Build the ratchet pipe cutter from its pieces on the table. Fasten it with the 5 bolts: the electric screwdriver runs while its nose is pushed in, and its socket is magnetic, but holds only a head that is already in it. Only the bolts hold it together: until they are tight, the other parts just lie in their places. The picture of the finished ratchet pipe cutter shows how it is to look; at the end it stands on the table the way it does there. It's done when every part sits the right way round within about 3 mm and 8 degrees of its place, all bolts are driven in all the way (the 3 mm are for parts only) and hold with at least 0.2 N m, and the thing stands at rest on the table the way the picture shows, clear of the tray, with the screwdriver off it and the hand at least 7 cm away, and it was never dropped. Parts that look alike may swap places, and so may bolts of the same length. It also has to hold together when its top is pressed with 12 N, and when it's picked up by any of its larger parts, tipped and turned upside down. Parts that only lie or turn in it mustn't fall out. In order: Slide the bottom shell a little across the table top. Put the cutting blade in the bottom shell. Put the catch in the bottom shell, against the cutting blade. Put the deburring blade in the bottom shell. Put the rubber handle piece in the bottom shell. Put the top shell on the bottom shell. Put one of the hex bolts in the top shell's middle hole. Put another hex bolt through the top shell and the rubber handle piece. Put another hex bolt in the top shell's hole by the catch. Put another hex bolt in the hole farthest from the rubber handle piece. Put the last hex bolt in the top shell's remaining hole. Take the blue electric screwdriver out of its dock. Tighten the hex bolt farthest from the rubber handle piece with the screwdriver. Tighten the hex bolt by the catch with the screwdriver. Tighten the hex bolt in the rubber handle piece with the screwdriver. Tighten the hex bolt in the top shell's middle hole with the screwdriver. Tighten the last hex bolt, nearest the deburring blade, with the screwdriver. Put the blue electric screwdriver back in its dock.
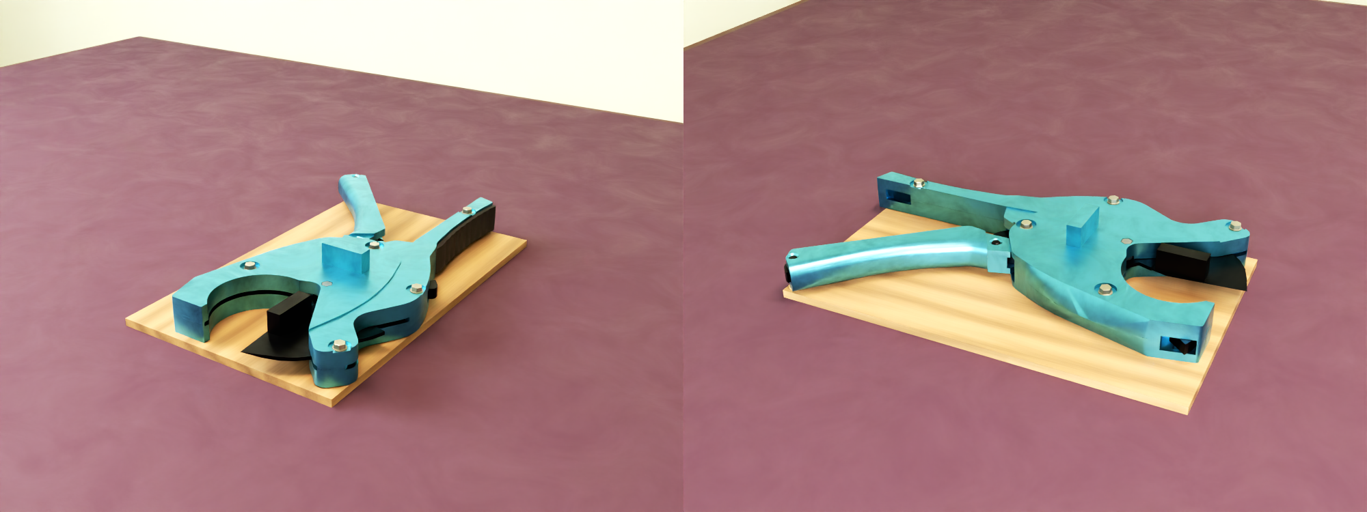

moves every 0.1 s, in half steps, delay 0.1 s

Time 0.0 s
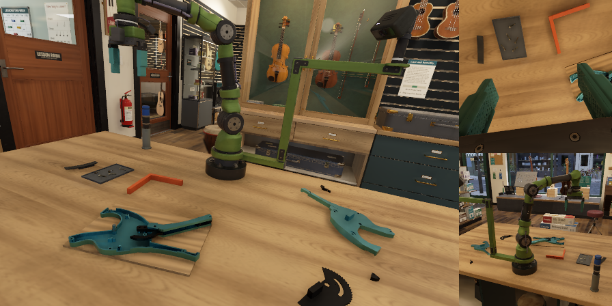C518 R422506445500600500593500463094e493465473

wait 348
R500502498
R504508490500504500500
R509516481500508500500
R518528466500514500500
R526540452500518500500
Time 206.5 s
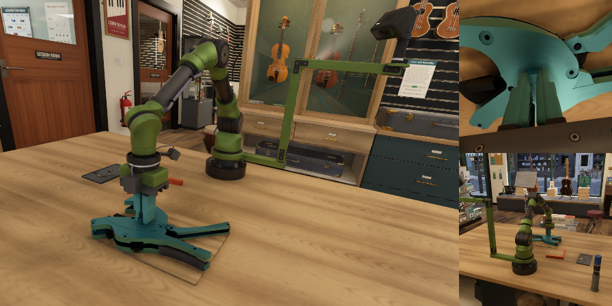C518 R460583369500600499593500462010e489485428

hold
hold
R500500500
R500502500
hold
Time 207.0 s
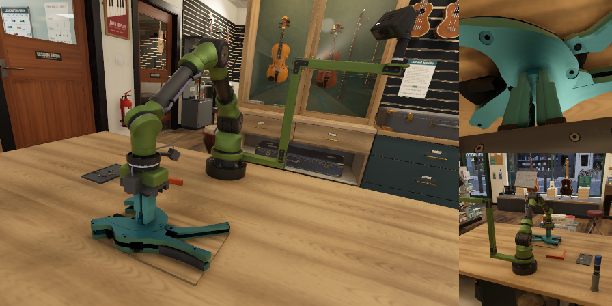C518 R460584369500600499593500462010e489485428

R500502500
hold
hold
hold
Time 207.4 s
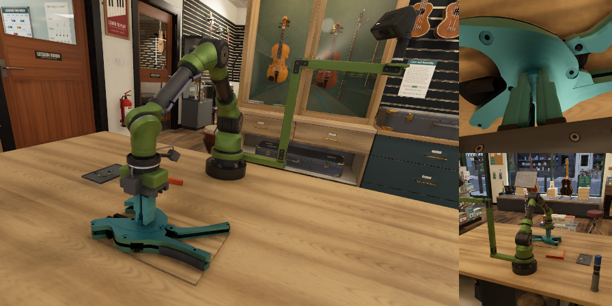C518 R459584369500600499593500462010e488485427

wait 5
R500500500
R500502500
R500502500500502500500
hold
R500500500500502500500
R500502500500502500500
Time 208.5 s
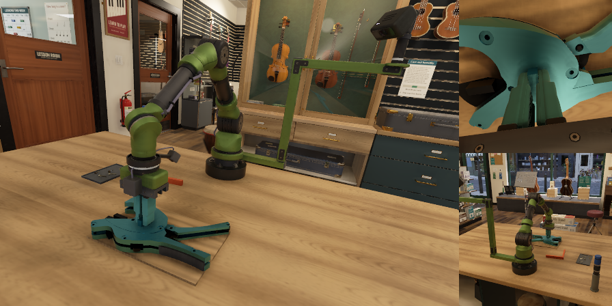C518 R459585369499600499592500462010e488485427

R500504500
R500504500
R500506500
R500508500
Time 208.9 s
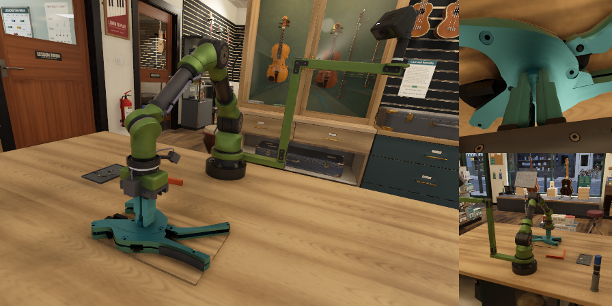C518 R459585369500600499592500461010e488486427

R500510500
R500508500
hold
hold
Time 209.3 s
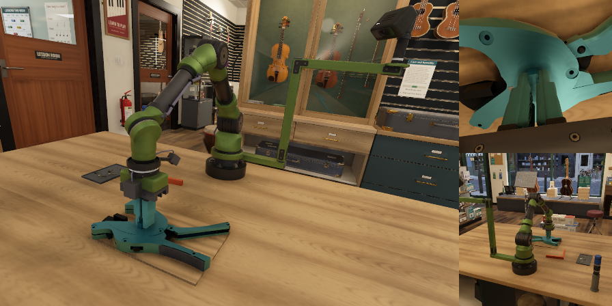C518 R459586369500600499592500461010e488486427

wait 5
R500504500500500500515
R500504500500500500512
hold
hold
hold
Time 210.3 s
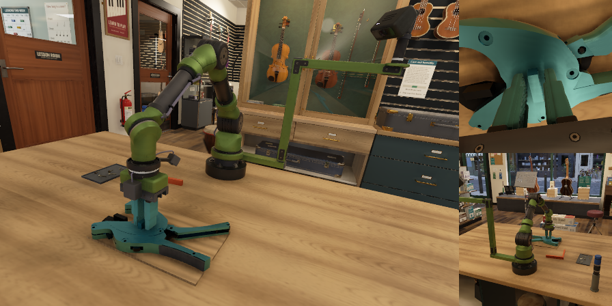C518 R459587369500600499592500461025e488486426

hold
hold
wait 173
R500494500
R500488500
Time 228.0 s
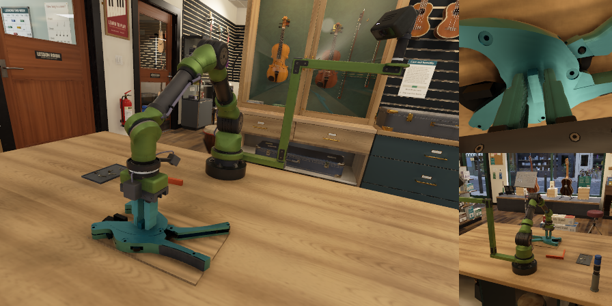C518 R459587369500600499592500461022e488486426

R495476505502500500500
R487466514504498499500
R472458532511496498500
R460456548516496499500
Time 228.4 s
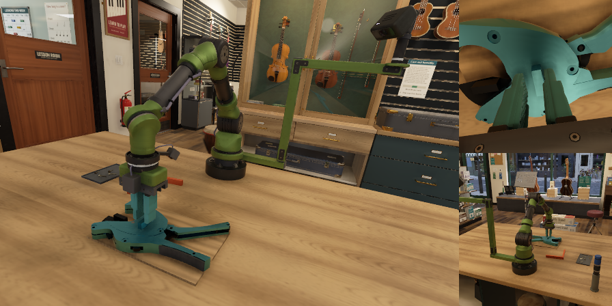C518 R458582370500600501592500462022e488484428

R449462562521494497500
R441468571525492496500
R434476576527492496500
R434484580527492494494
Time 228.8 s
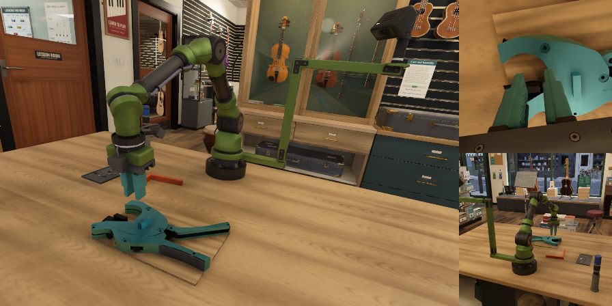C518 R446573384502598517594504467022e484483432

R434490580527490494500
R434494578527490494500
R434498576527492494504
R434502576525492494500
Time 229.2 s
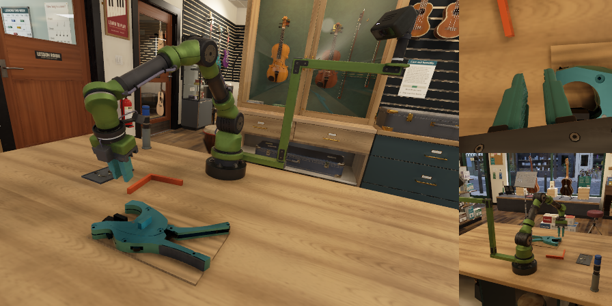C518 R434571399503594534596506474017e479485432

R434508578525492494500
R434510578525492494500
R434512578528492492500
R436516579528494492500
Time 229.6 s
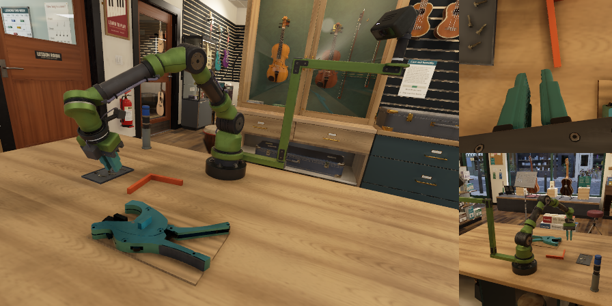C518 R420572416505586551598506480016e471491431

R436522579526494492500
R437528575526492492500
R442532567523494494500
R452534559519494495500
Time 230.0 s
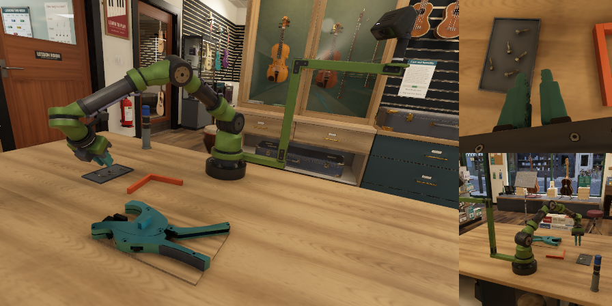C518 R404578434508572569599502487016e459504428

R462528544515496496500
R475520526509498497500
R488510512504498499500
hold
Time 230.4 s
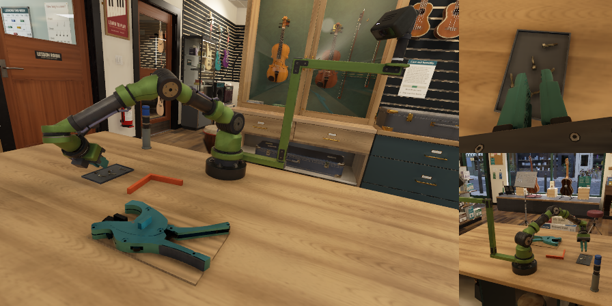C518 R397583442508565575599500489016e455510428

R500500500
hold
hold
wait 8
R501504506
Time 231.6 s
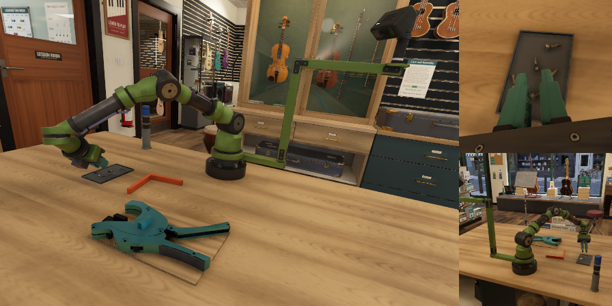C518 R397583442508565576599501490016e455510428

R502510512
R502518525500498500500
R504526535
R506530537500498500500
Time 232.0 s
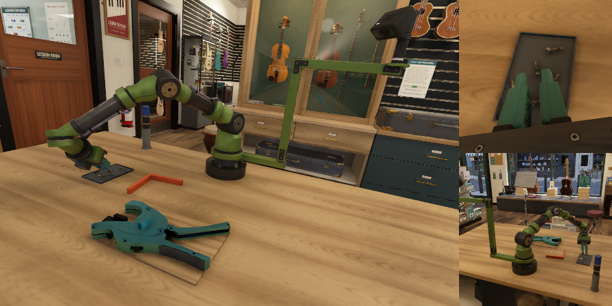C518 R398586446507565576600501491016e455510429

R505528533500498500500
R502522525
R501514516
R501510508
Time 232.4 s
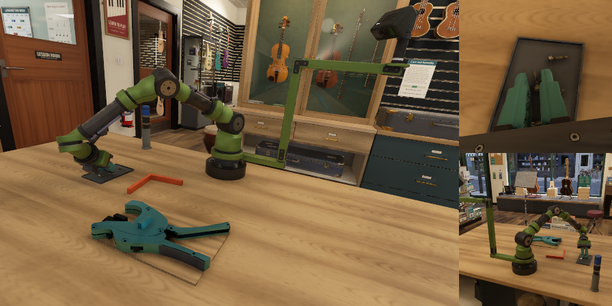C518 R398591453506565576600501491016e454509430

hold
R500502500
R500502500500500500484
hold
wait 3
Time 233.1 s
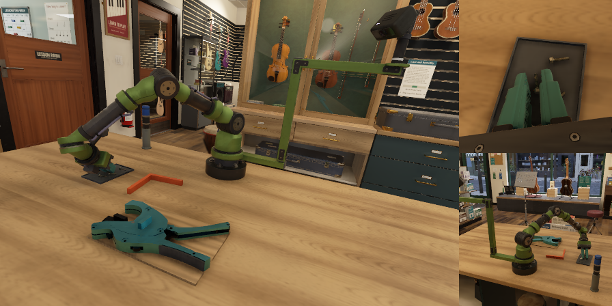C518 R398592453506565576600501492016e454509431

hold
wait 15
R500496500
R502486498
R508470491497498495500
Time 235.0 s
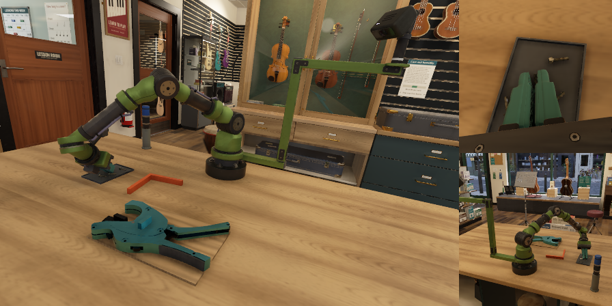C518 R398592453506565576600500492008e454509431

R515460480491496490500
R531454463485494483500
R546452445477492478500
R556456430472488473500
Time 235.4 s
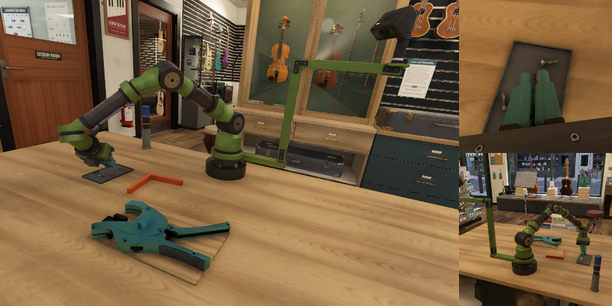C518 R402584449508569572600493495008e457502432

R563464425469486468500
R566470422467486468500
R566476420465484470500
R567480418462484471500
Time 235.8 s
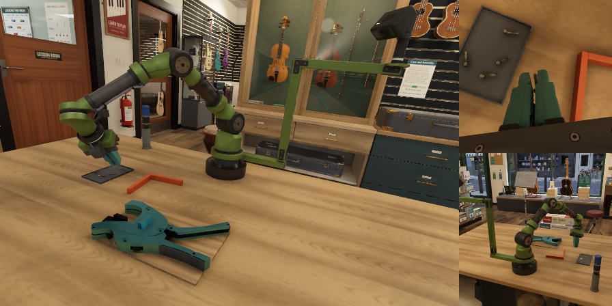C518 R415576434518580557596473508008e463492436

R565482418462482473500
R565486416461482477500
R565488416461480479500
R565492416459480479500
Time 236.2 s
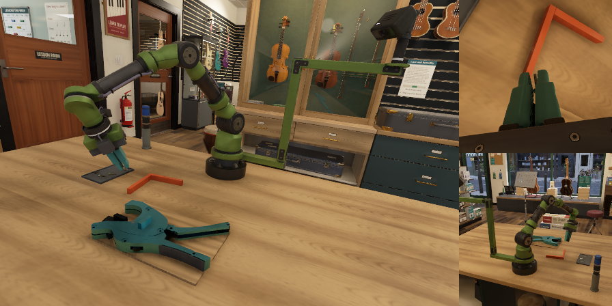C518 R431572414529590533586460533008e467486440

R565494416459480481500
R565498418458480485500
R565500418458480487500
R565502418455480488500
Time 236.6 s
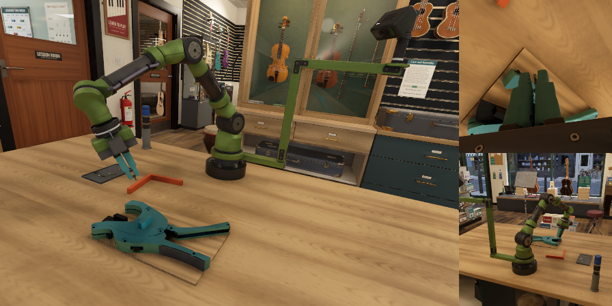C518 R444571396537592511573464557008e469483442

R565506418455480490500
R565512418454480494500
R562518419456480497500
R555526426460484497500
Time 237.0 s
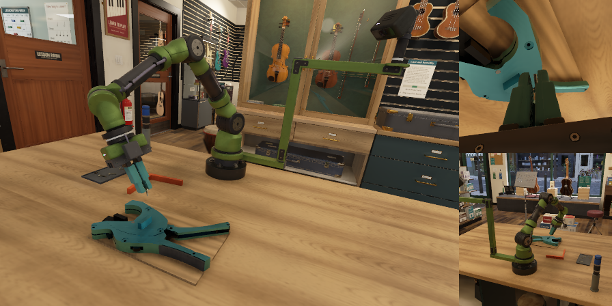C518 R458573378543589487561482577008e469483443

R545532439466486498500
R531534459476490500500
R518532477486494500500
R508524491
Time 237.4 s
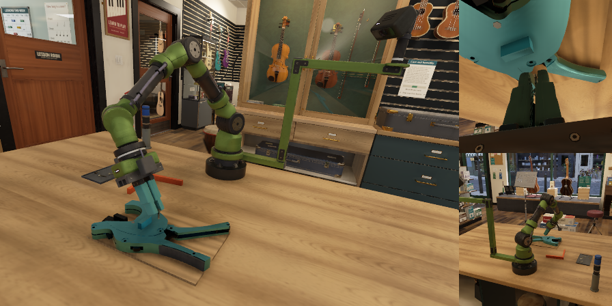C518 R466578367546585473554498584008e467486441

R500516498
hold
hold
hold
